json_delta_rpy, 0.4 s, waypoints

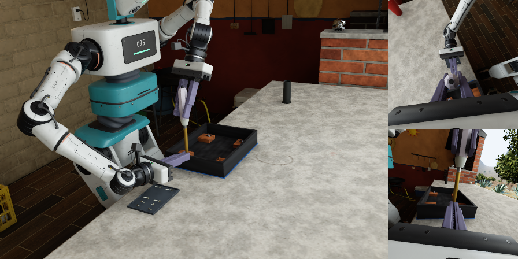R 433 -190 80, 22 97 -9, 98 -22 0, 2. L 432 -192 233, -9 -43 -90, -98 21 0, 28. Base. Camera 1050 -1151 637, -48 80 -38, 87 49 -5

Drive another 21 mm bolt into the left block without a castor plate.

{"right": {"position": {"x": -0.3, "y": 0.1, "z": 1.3}, "rotation": {"roll": 0.4, "pitch": -0.1, "yaw": 0.2}, "grip": 0.00}, "left": {"position": {"x": -1.2, "y": -0.1, "z": -0.1}, "rotation": {"roll": 0.0, "pitch": -0.1, "yaw": -0.2}, "grip": 0.00}, "base": {"forward": 0.0, "left": -0.1, "turn_left": 0.0}}
